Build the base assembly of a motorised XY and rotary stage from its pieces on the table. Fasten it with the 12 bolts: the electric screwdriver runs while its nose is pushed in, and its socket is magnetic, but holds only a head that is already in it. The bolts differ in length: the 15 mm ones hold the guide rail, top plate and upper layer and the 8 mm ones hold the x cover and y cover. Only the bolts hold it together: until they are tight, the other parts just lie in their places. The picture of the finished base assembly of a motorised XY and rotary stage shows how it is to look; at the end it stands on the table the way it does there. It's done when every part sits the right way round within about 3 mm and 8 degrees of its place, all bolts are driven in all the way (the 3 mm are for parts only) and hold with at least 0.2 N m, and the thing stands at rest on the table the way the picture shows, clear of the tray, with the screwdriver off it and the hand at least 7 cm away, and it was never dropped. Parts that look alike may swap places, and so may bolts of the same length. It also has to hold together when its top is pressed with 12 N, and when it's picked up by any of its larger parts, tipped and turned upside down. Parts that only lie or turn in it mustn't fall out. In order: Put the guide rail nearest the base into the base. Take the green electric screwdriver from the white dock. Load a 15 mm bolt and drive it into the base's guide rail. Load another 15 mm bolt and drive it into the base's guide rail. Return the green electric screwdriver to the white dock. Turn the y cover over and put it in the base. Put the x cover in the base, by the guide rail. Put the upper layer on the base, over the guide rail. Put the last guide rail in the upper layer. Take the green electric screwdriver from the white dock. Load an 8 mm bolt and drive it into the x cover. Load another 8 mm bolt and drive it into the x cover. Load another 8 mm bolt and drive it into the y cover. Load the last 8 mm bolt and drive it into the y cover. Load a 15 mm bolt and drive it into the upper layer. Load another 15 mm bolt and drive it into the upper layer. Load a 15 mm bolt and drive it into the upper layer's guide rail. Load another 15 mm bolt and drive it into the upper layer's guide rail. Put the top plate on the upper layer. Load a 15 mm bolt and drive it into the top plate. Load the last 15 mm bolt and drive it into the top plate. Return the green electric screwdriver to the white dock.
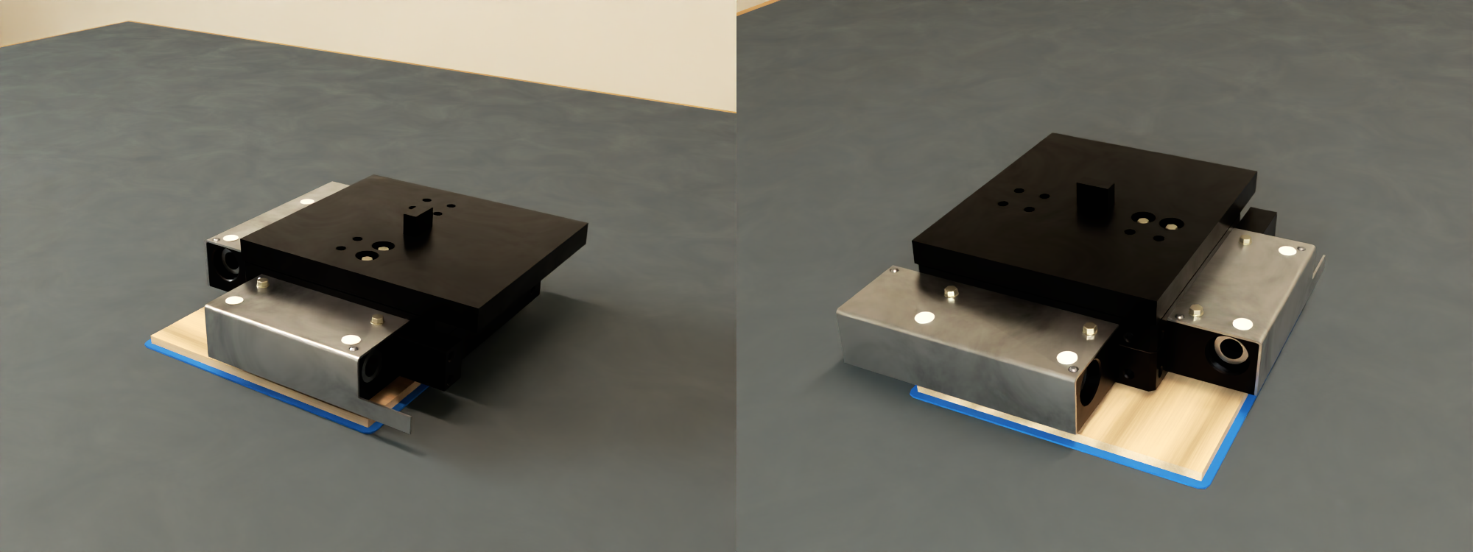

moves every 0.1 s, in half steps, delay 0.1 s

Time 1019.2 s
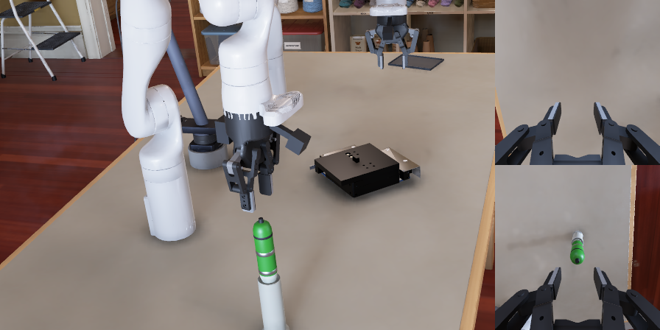C526 R489648516498600502449500414050e455545580 L576676726499600500404500527050e533547771

done
